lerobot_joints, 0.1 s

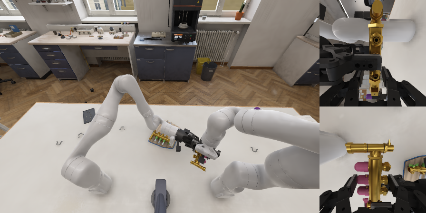R joints -9 -9 -43 141 -8 45 123, 189 -216 171, 1 0 -100, 49 87 1, 69. L joints 21 69 -28 106 -89 64 -98, 233 -218 166, -50 -87 0, 0 0 -100, 42. Camera -81 2 826, 68 2 -73, 3 -100 0
{"right_j1.pos": -8.6, "right_j2.pos": -8.9, "right_j3.pos": -42.8, "right_j4.pos": 141.3, "right_j5.pos": -8.1, "right_j6.pos": 44.9, "right_j7.pos": 122.6, "right_grip.pos": 81, "left_j1.pos": 21.3, "left_j2.pos": 68.6, "left_j3.pos": -28.3, "left_j4.pos": 106.1, "left_j5.pos": -89.0, "left_j6.pos": 63.8, "left_j7.pos": -97.8, "left_grip.pos": 49}

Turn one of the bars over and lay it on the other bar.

{"right_j1.pos": -8.5, "right_j2.pos": -9.3, "right_j3.pos": -42.5, "right_j4.pos": 141.0, "right_j5.pos": -8.3, "right_j6.pos": 45.5, "right_j7.pos": 122.9, "right_grip.pos": 69, "left_j1.pos": 20.7, "left_j2.pos": 68.5, "left_j3.pos": -28.0, "left_j4.pos": 106.3, "left_j5.pos": -88.4, "left_j6.pos": 64.1, "left_j7.pos": -98.0, "left_grip.pos": 50}
